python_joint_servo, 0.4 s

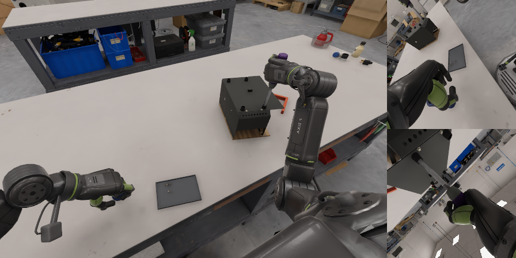R joints 22 26 38 110 -149 69 66, 503 -581 297, 60 -79 -9, 75 60 -27, 0, tips 35 64 103, 20 39 66, 5 37 67, -9 32 64, -23 35 64. L joints 46 42 -58 116 77 -66 -25, 376 62 92, 0 -4 -100, -10 99 -4, 5, tips 18 -33 106, 18 -62 108, 7 -43 74, -10 -41 66, -21 -39 59. Torso joints 396. Base. Head -26 46. Camera 94 -37 606, 62 -31 -72, -44 -90 0
right.servo_j([0.376, 0.446, 0.664, 1.919, -2.594, 1.201, 1.157])
right.gripper.move(0.000)
right.move_thumb(0.035, 0.064, 0.103)
right.move_index(0.020, 0.039, 0.066)
right.move_middle(0.005, 0.037, 0.067)
right.move_ring(-0.009, 0.032, 0.064)
right.move_little(-0.023, 0.035, 0.064)
left.servo_j([0.806, 0.737, -1.012, 2.021, 1.344, -1.158, -0.433])
left.gripper.move(0.005)
left.move_thumb(0.018, -0.033, 0.106)
left.move_index(0.018, -0.062, 0.108)
left.move_middle(0.007, -0.043, 0.074)
left.move_ring(-0.010, -0.041, 0.066)
left.move_little(-0.021, -0.039, 0.059)
torso.move(0.396)
base.move(0.000, 0.000, 0.000)
head.move(-0.458, 0.802)

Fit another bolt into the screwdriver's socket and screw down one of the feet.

right.servo_j([0.373, 0.441, 0.663, 1.903, -2.594, 1.184, 1.149])
right.move_thumb(0.034, 0.065, 0.102)
right.move_index(0.021, 0.046, 0.057)
right.move_middle(0.005, 0.045, 0.057)
right.move_ring(-0.011, 0.042, 0.052)
right.move_little(-0.023, 0.041, 0.045)
left.servo_j([0.807, 0.735, -1.013, 2.019, 1.345, -1.159, -0.434])
left.move_thumb(0.018, -0.032, 0.106)
left.move_index(0.018, -0.062, 0.107)
left.move_middle(0.007, -0.043, 0.075)
left.move_little(-0.021, -0.039, 0.060)
head.move(-0.456, 0.802)
